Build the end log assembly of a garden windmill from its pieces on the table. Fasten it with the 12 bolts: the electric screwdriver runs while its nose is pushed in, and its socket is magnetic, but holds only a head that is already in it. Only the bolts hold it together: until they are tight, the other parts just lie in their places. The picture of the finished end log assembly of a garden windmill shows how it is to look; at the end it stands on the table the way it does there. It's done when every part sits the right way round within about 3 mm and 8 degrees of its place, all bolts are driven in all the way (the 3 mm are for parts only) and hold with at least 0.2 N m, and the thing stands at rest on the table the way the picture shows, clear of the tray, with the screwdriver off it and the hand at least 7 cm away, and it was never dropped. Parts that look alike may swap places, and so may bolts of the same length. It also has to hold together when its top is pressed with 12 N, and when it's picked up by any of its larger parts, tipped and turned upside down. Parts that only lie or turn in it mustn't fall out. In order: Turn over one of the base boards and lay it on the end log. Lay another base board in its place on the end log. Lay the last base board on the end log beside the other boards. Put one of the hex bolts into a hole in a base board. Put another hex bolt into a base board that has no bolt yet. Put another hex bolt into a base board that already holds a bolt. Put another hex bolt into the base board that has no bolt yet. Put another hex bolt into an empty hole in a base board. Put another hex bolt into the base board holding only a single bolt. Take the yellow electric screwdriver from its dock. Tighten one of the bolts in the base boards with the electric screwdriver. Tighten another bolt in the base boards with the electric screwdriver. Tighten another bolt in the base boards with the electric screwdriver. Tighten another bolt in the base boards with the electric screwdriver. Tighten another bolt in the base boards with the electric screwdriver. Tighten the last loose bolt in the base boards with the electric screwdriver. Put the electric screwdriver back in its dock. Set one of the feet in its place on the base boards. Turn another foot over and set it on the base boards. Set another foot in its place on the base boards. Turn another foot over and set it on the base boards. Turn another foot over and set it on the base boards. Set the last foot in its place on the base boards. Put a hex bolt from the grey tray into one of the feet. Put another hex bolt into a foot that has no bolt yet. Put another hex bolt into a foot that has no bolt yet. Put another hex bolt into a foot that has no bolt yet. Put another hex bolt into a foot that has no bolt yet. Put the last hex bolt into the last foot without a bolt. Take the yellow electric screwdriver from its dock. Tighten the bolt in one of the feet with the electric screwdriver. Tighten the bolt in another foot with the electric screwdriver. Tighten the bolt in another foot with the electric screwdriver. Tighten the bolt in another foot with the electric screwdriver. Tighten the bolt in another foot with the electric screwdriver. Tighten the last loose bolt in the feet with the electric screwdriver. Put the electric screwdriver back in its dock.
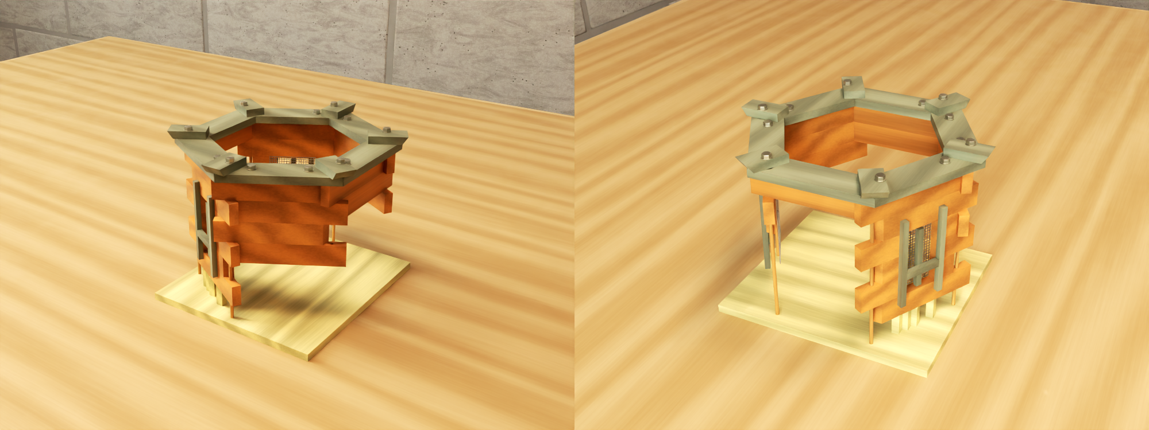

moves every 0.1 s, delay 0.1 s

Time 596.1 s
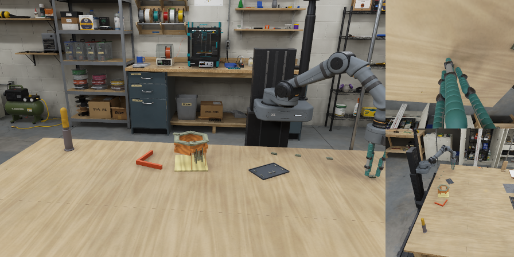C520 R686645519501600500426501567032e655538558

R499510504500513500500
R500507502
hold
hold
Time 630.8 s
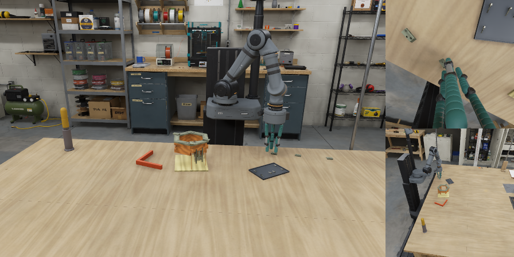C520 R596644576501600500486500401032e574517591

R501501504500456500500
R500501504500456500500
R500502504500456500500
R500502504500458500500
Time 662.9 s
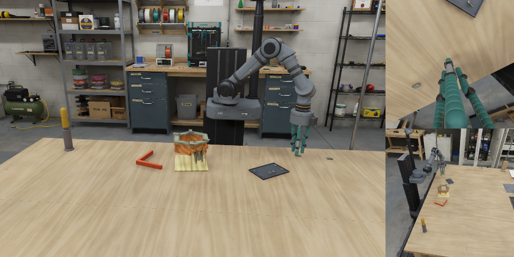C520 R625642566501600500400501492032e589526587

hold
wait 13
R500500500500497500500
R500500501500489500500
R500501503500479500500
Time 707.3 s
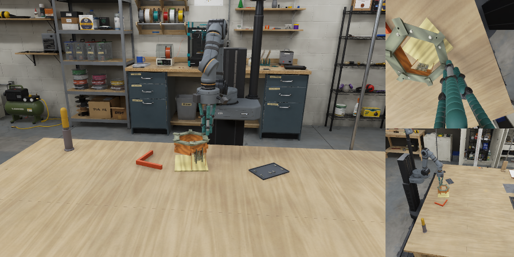C520 R516617563500600499496501600019e527506608

R500503500
R500504500
hold
hold
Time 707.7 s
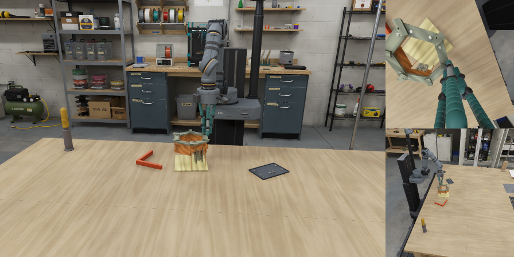C520 R516617563500600499496501600019e527506608

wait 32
R500502500
R500502500500500500514
R500501500500500500510
hold
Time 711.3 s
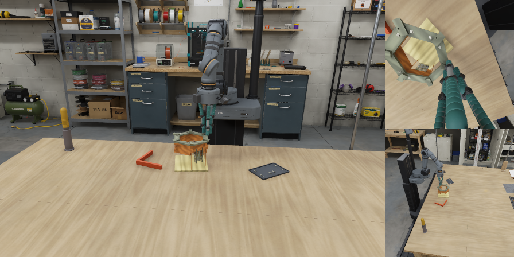C520 R516617563499600499496501600021e527506608

hold
R499502500500499500497
R499500500501499500490
R500498500501500500503
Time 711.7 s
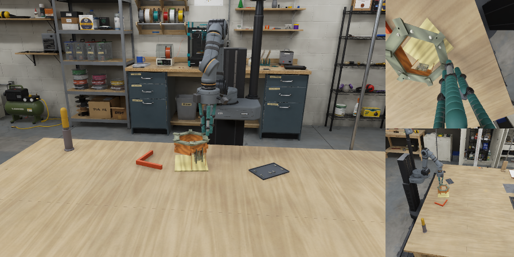C520 R516617563499600499496500600024e528506608

R500494500
R501489500499499500492
R507484496500493500500
R514480491500485500500e500500505
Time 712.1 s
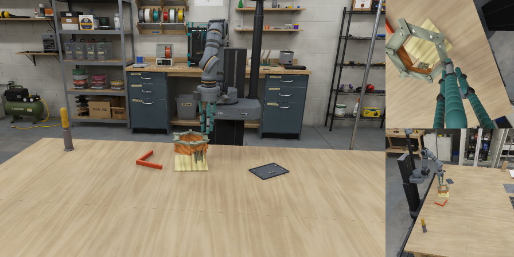C520 R517614563499600499494501600028e528506610

R525486483500478499500
R534495476500473499500
R538504472501471500500
R538509471500471500500
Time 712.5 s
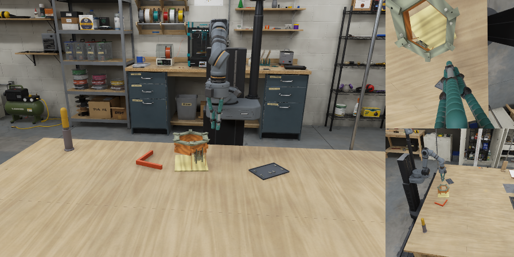C520 R528609555500600500460500592014e530506608

R534516472500472499500
R531523473500472499500
R529529472499472499500
R529530472499472499500
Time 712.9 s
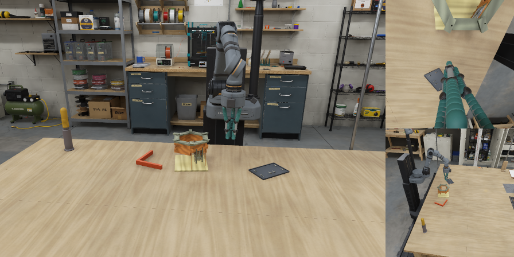C520 R543617542499600501426499567014e536509592

R529530474499472499500
R529531474499473499500
R528530474498474499500
R527527475498475499500
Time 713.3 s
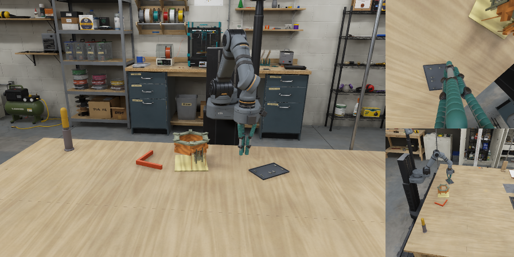C520 R555630531500600501405499531014e544517576

R523523478499478499500
R518520482499482499500
R512516487499488499500
R507512493499494499500
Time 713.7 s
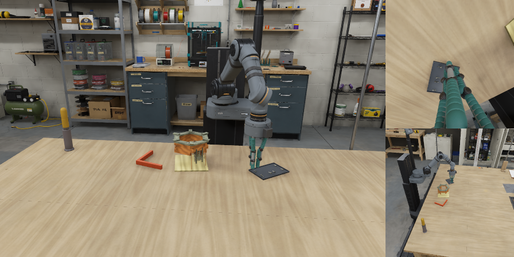C520 R565640522500600501400500501014e552527565

R503506497
R500502498499499500500
hold
R500500500
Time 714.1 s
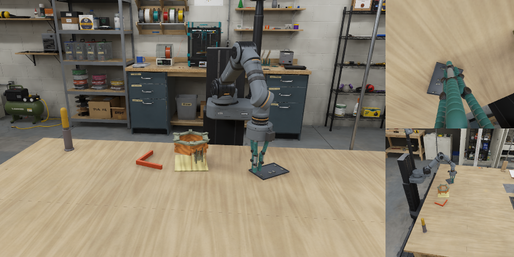C520 R566643521500600500400500497014e553529562

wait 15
R500501500
R502503499
R503505499
R504506499
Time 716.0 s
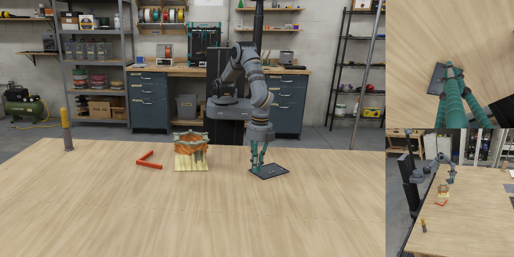C520 R566643521500600500400500497014e553529562

R503505499499499500500
R503504499
R502504500
R501504500
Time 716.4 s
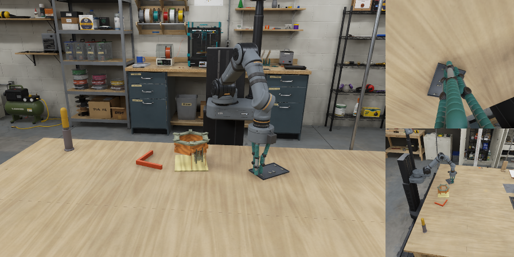C520 R567645520500600499400500496014e554531561

R501503500
R500502500
hold
R500502500
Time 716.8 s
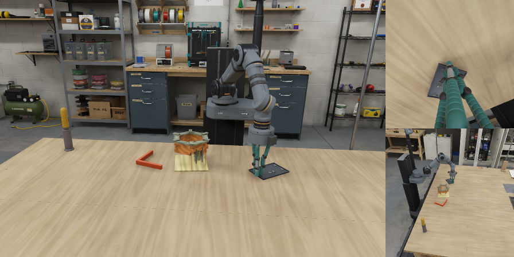C520 R568647520500600499400500496014e555531561

R500502500
R500502500
R500500500
hold
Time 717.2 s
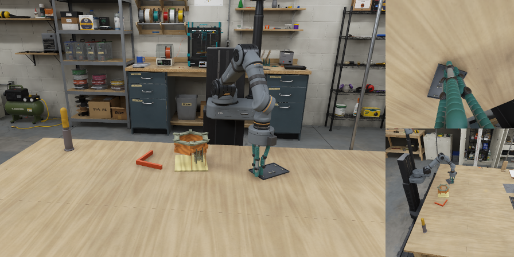C520 R568647520500600499400500496014e555532560

hold
hold
hold
hold
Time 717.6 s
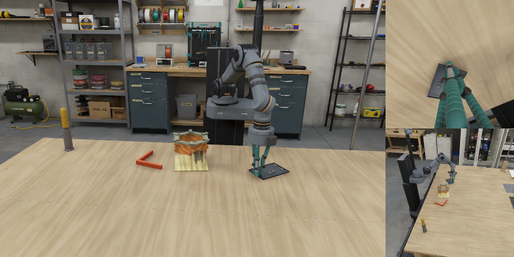C520 R568647520500600499400500496014e555532560

hold
R500501500501499500500
R501502500
R503502502
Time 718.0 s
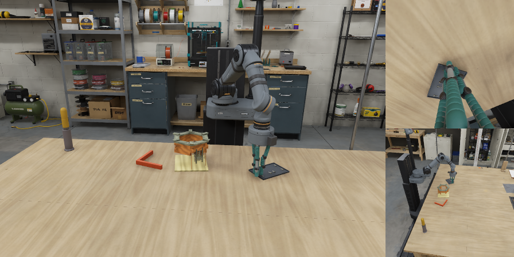C520 R568647520500600500400500496014e555532560

R505502504500501500500
R505502504
R505502504
R505502504
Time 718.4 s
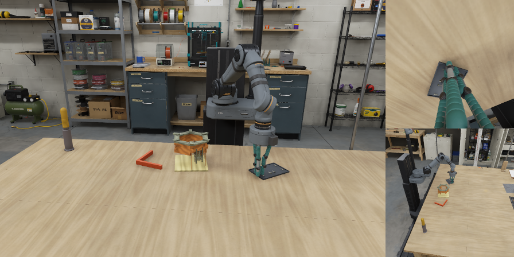C520 R569647521500600500400500496013e556532561

R505501504500501500500
R505501504
R504501503
R502499502
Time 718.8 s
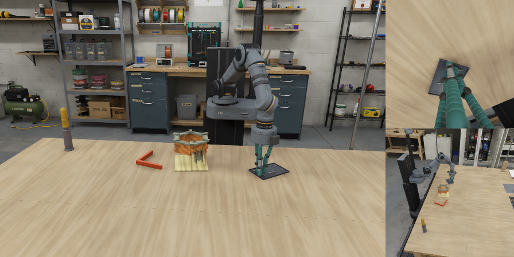C520 R571647523501600500400501497014e557531561

R501497501
R500495500
R499493498
R495493495
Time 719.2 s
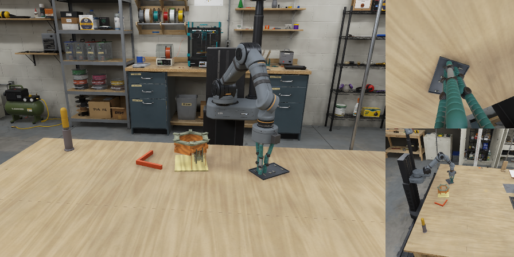C520 R572646523500600500400500497014e557530562

R492494494
R492496494
R495498496
R498500498
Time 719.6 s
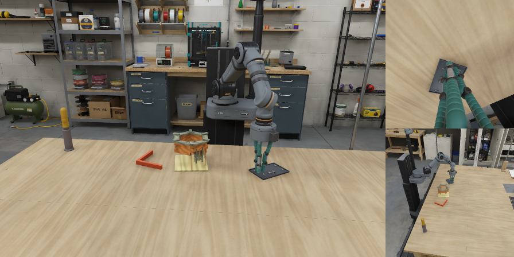C520 R569643521501600500400501497014e555530562

hold
hold
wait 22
R503501502500501500500
R506502505500502500500
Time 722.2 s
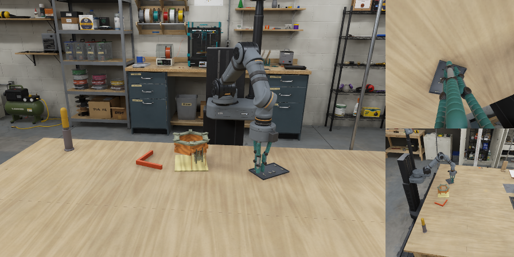C520 R569643521500600500400500497014e555530562

R508503506
R509504507500501500500
R508505506500501500500
R506505504500501500500
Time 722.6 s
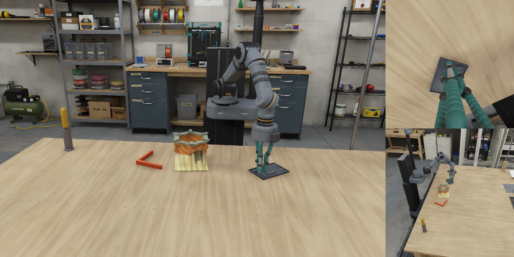C520 R572645523500600500400500499014e557530563

R504504503
R502504501
hold
R500501500
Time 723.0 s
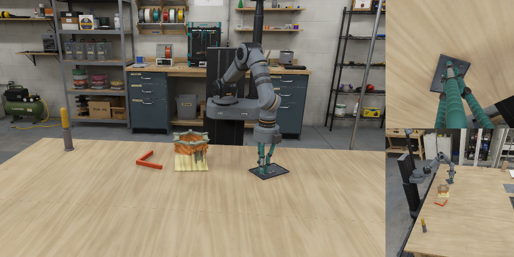C520 R574647524500600500400500500014e559530562

hold
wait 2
R500501500
R500502501
R500503501
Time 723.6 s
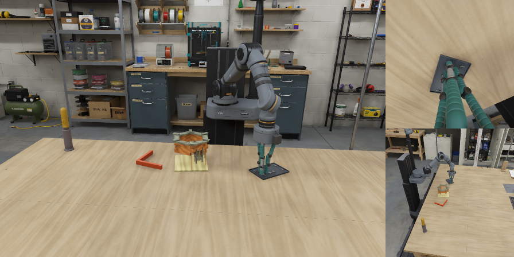C520 R574647524500600500400500500014e559530562

R499503500
hold
R500502500
R500502500
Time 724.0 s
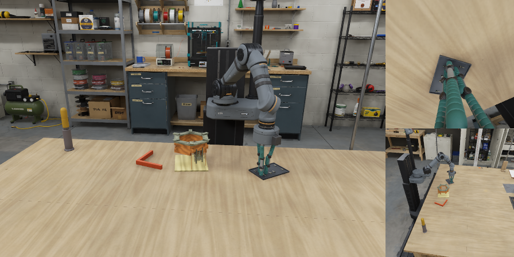C520 R574648524501600500400501500014e559531562

R500502500
hold
R500501500
R501502500
R500500500
hold
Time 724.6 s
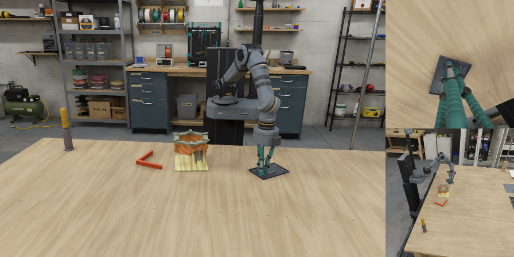C520 R574649524500600500400500500014e559531561

hold
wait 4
R501500499
R501500499500500500495
hold
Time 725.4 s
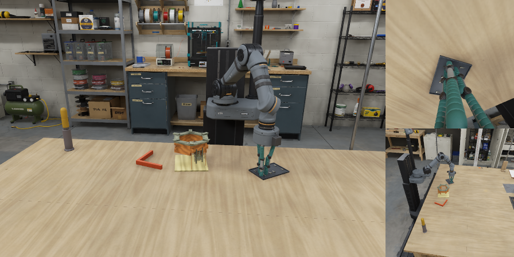C520 R574649524501600500400501500014e559531561

hold
hold
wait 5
R500500500500500500495
R500499500500500500495
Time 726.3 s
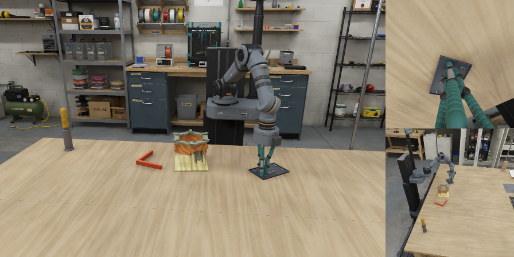C520 R574649524500600500400500500010e559531561

R500498500500500500495
R500496500
R500494500
R493489502501498503500
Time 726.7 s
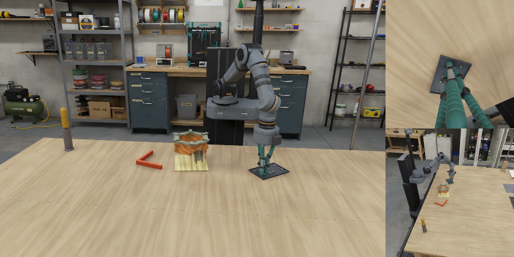C520 R574647524501600500400501500009e559531562

R482481504502496507500
R472474505504493512500
R465470506506491515500
R462469506506490516500
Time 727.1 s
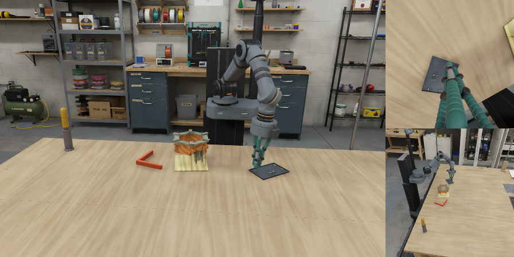C520 R565638526489599503401489492009e558527565

R460469506507490517500
R459469506508490517500
R459469506508491517500
R460469506509491517500
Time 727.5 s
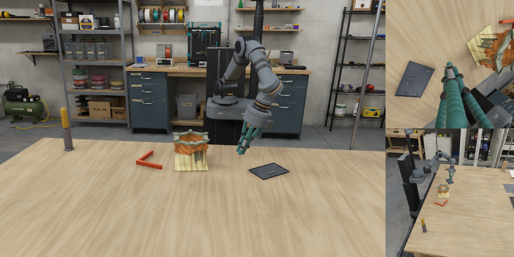C520 R548625529466593510408469475009e557524568

R461468506510491517500
R461468506510491517500
R459469507511491517500
R456476508512491517500
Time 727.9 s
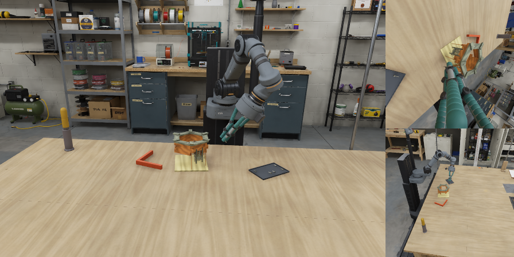C520 R531611532444581516422454458009e557522569

R453485508512492517500
R451491508513493517500
R450493509513493516500
R451495509513494515500
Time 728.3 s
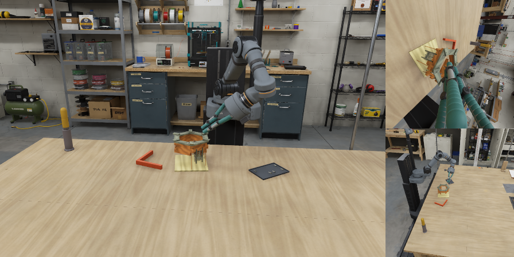C520 R510605536425562521439447440009e555524567

R453496509513494514500
R459497507512495513500
R466498505510496511500
R474498504508497509500
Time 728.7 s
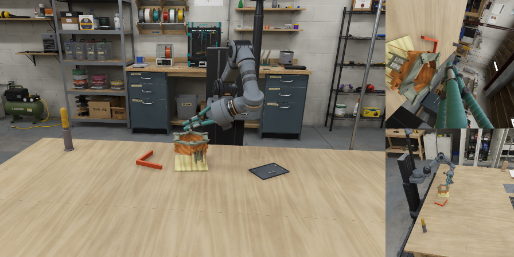C520 R492603539413542525455449427009e550528562

R481499503506498506500
R489499501503499503500
R496500500
hold
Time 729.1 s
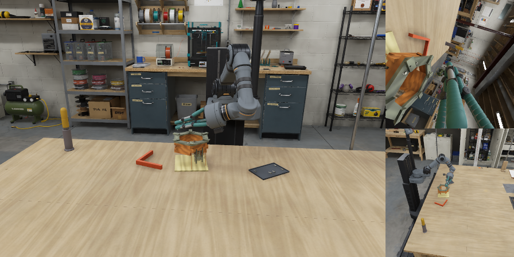C520 R484602540409534525460452422009e547531558

R500500500
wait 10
R500504500501500503500
R500509500502500506500
R500512499502500508500
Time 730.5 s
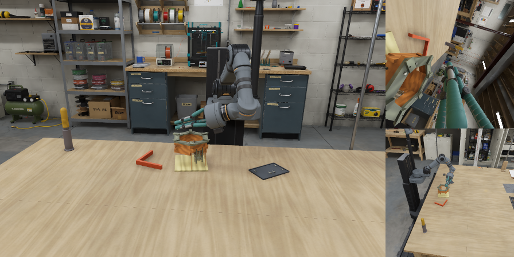C520 R484603540409533525461451422009e547533557

R499512499502500509500
R499511500502500508500
R500511500502499506500
R501510500501499504500
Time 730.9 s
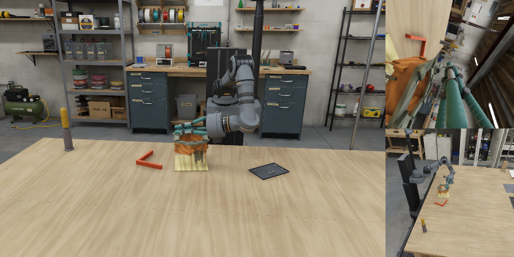C520 R484608540406520527467450420009e549543551

R500508499
R500506499
R500505500500501499500
hold
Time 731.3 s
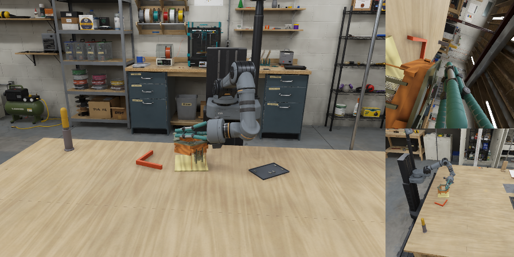C520 R484612540405516526469449419009e550548548

hold
hold
R500500500
hold
R500501500
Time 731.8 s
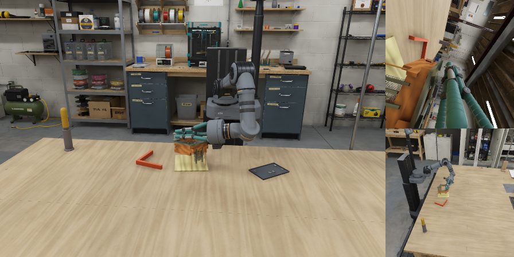C520 R484612540405517527468449420009e550548548

R500502500
R500502500
R500502500
hold
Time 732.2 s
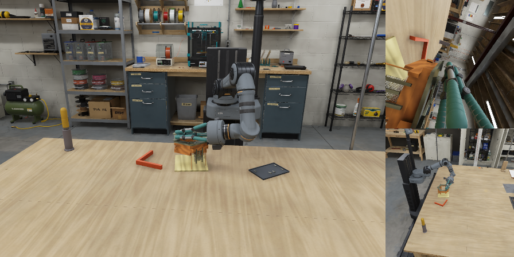C520 R484613540405517527468449420009e550549548

R500501500
R500502500
hold
R500501500
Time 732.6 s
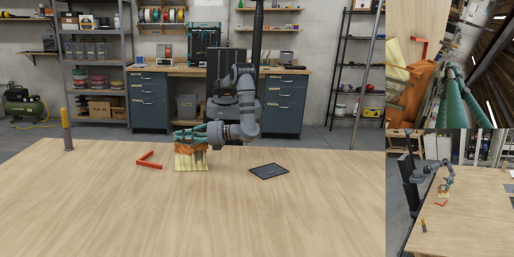C520 R484614540405517527468449420009e550549547

R500501500
hold
R500501500
R500501500
